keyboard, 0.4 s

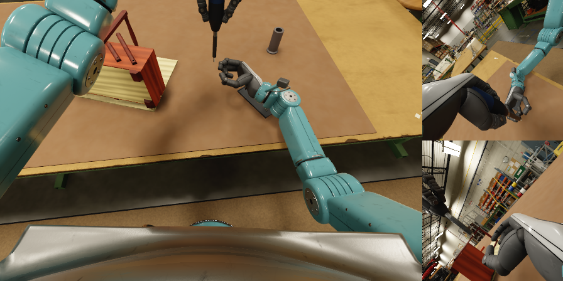R 18 389 430, -98 -16 -10, -11 0 99, 5, tips 18 33 107, 18 61 108, 6 44 74. L 19 231 436, 1 100 2, -100 2 -7, 26, tips 15 -17 124, 24 -59 125, 6 -58 126. Base. Camera 1274, 0 89 46, 100 0 0

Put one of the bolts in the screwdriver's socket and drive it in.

R> d41 f10 s3 k1 e2 l5 L> a56 r38 w7 q13 x15
